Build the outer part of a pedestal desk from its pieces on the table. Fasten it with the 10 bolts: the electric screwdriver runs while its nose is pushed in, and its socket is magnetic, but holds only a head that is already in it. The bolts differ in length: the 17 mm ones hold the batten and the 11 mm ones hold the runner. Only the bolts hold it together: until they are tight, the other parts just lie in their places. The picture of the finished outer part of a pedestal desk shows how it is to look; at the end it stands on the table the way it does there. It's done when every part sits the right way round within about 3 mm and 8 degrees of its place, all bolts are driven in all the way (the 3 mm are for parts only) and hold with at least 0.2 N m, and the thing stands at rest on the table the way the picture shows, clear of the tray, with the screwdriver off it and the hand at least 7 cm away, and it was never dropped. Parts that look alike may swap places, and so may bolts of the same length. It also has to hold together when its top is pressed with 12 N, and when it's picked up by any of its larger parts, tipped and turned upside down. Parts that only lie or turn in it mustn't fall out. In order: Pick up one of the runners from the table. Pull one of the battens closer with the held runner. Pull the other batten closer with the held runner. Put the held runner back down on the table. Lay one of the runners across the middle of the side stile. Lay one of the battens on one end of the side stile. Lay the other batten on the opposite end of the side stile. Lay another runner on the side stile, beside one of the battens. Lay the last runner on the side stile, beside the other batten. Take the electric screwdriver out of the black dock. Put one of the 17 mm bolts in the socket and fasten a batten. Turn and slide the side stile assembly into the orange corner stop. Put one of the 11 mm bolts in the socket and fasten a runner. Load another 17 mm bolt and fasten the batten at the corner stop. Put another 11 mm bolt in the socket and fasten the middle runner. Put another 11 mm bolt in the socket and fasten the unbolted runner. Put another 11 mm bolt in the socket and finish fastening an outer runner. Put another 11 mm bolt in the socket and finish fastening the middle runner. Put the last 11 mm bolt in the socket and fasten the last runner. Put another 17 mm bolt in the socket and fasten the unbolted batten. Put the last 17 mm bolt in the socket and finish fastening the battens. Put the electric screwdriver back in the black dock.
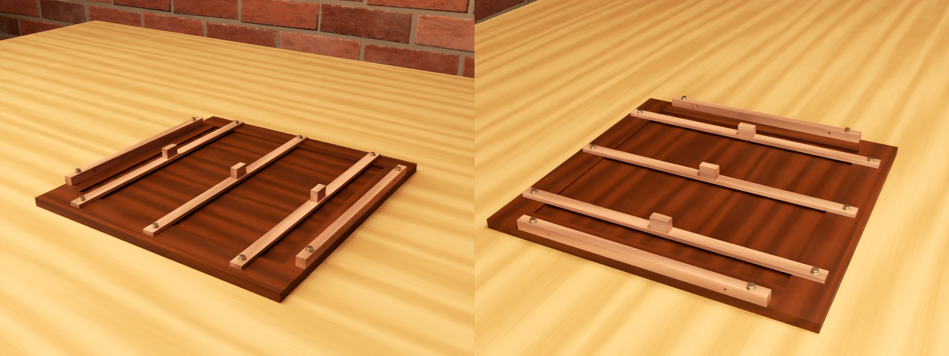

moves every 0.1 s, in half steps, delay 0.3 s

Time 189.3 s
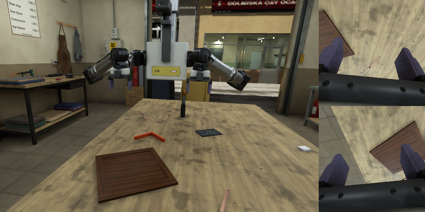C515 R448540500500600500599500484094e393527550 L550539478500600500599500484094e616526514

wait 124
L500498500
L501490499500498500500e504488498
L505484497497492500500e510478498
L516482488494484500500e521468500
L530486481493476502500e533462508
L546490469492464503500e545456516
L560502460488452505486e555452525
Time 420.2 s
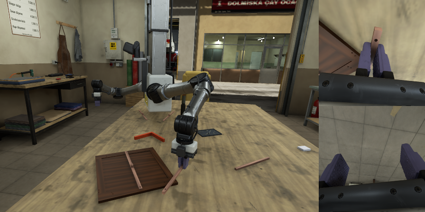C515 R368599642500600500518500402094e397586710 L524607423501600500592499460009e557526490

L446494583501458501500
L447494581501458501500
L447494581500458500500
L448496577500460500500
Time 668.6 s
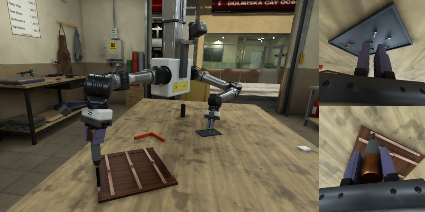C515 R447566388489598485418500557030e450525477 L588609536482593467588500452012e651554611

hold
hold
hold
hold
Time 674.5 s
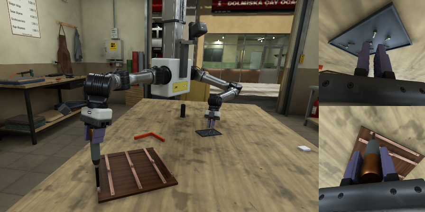C515 R447565388488598485418499557030e450525477 L588609536482593467588500452012e651554611

Re500516500
hold
hold
hold
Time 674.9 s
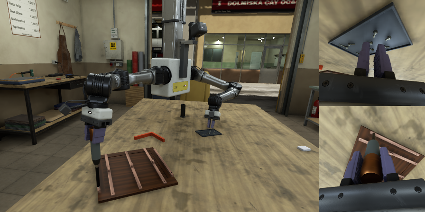C515 R447565388489598485418499557030e451526477 L588609536482593467588500452012e651555611

hold
hold
hold
hold
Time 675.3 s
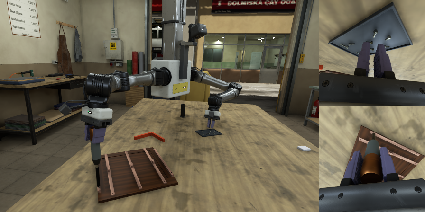C515 R447565388489598485418500557030e451527477 L588609537482593467588500452012e652555611

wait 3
R500498503
R502500507
R499500501
R497500492
R499500492
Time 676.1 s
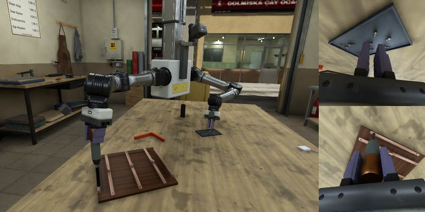C515 R447565388489598484418500557030e449527477 L588609537482593467588500452012e652555611

R506500502
R503500505
R493500499
R496500496
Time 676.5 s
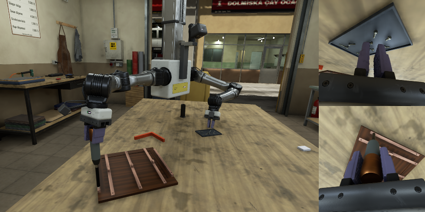C515 R447565388489598485418499557030e451527477 L588609536482593467588499452012e652555611

R506500500
R509500502
R501500501
R496500499
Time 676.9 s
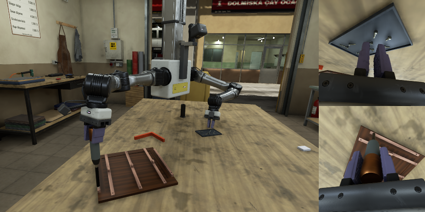C515 R446565388489598485418500557030e451527477 L588609536482593467588500452012e652555611

hold
hold
hold
hold
